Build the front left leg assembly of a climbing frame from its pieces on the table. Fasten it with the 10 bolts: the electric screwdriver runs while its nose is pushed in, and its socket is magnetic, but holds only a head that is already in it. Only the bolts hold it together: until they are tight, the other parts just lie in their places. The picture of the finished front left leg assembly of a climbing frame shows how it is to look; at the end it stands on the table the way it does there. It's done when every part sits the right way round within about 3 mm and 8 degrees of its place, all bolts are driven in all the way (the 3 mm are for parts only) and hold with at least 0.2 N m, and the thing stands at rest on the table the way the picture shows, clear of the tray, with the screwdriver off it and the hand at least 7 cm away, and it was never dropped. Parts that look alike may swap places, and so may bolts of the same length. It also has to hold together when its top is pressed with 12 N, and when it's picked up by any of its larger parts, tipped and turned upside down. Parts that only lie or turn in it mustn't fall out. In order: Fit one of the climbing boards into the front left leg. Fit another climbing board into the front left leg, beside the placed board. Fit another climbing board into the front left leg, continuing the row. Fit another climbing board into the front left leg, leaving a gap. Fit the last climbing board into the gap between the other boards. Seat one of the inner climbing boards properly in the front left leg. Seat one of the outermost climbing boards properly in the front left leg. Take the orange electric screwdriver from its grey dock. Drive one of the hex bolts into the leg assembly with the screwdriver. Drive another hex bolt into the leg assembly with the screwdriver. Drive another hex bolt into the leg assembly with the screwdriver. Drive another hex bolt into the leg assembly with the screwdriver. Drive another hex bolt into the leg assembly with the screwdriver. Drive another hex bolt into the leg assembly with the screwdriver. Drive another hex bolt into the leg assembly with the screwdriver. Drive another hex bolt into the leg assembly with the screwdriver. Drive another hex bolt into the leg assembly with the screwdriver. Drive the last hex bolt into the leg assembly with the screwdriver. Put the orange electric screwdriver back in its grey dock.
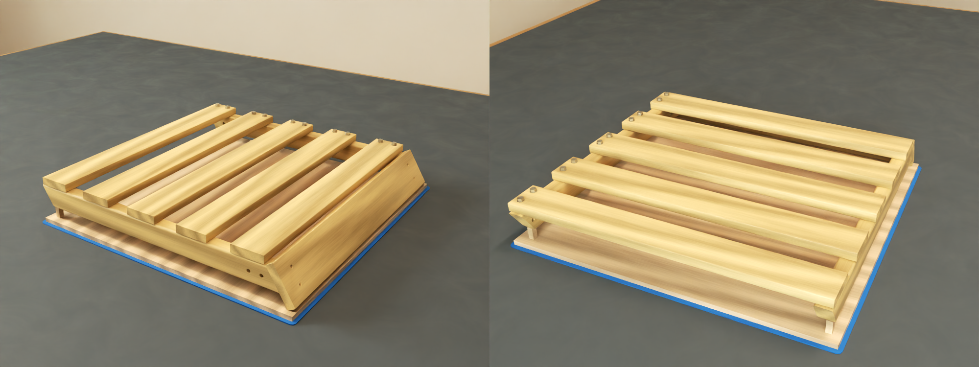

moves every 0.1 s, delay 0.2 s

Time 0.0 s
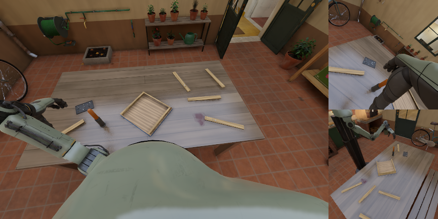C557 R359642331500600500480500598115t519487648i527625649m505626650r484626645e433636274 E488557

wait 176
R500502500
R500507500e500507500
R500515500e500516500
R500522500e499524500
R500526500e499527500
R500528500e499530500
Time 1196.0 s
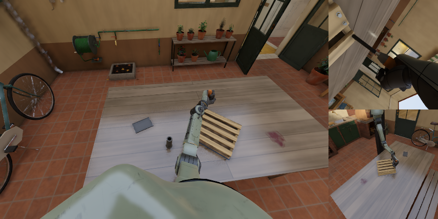C550 R601662420596505526473505596000t544576623i527549577m507548577r486545571e528652292 E550550

R498497500i501507493
R498494500
R498491500r500502498
R499488500
R500490499m499507496
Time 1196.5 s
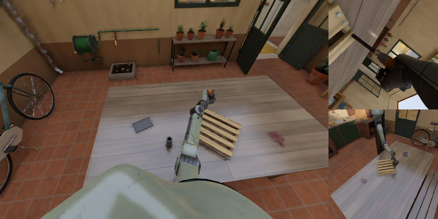C550 R600659419596503526473505596000t544576623i527549577m508548577r487545570e528653291 E550550

hold
hold
hold
hold
hold
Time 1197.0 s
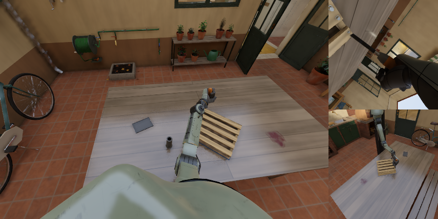C550 R600657419596503526473505596000t544576623i527549577m507548577r487545571e528653291 E550550

hold
hold
hold
hold
hold
Rm500507495
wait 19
Rm501507495
hold
hold
hold
hold
Rm499507496
hold
hold
hold
Rr500502498
hold
hold
hold
hold
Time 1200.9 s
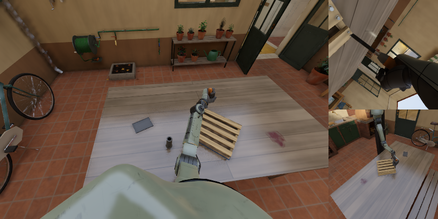C550 R600657419596503526473505596000t544576623i527549577m507548577r487545571e528653291 E550550

hold
hold
Rm500507495
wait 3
R500499501
R501499502
R503500503
R505500505i500508493r499502497
R505501506
R504501506
R502502504r500502497
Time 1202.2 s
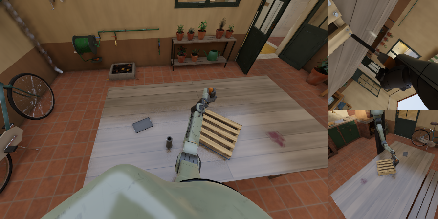C550 R602657421596503526474505596000t544576623i527549577m507548577r486545571e529651294 E550550

R501502502
hold
R500500500
hold
Ri501507493
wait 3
Rr501502497
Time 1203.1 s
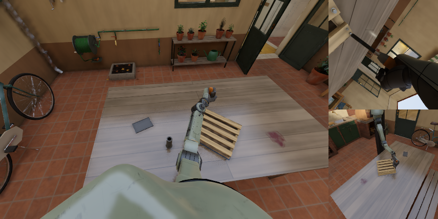C550 R602659422596503526473505596000t544576623i527549577m507548577r487545571e529650295 E550550

hold
hold
hold
hold
hold
Ri501507493r499502498
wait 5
R500501501
R500502501
hold
R500501501
R500502501
R500503500
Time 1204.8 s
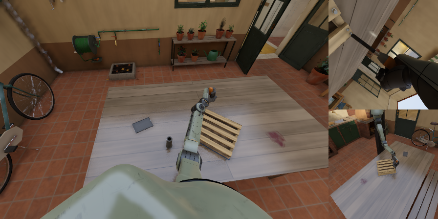C550 R602659423596503526473505596000t544576623i527549577m507548577r486545571e530650295 E550550

hold
R499500499
R500500499
hold
R501500501r500501497
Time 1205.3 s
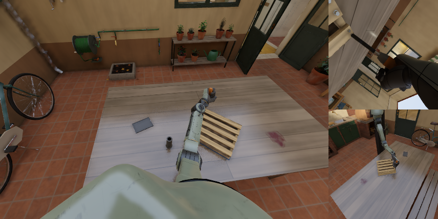C550 R602660423596503526473505596000t544576623i527549577m507548577r486545571e529650295 E550550

hold
hold
R499499500
R499499499501500500500
R500500499m501507495
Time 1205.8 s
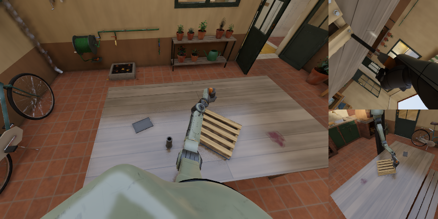C550 R603660423596503526473505596000t544576623i527549577m507548577r487545570e530650295 E550550

R501500499
R502500500
R502500501
R501500502m500507496
R500500500
